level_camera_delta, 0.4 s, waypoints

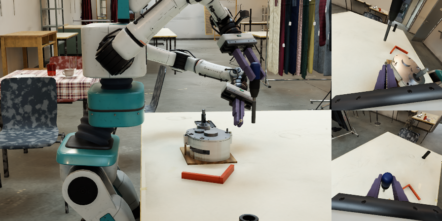R 295 222 1562, 38 71 -60, -84 0 -54, 34. L 261 412 1703, -11 52 -85, -90 -42 -14, 4. Base. Camera 519, 0 21 98, 100 1 0

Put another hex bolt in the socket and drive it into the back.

R500499500500500500490 L520501428473514471496 B500500500
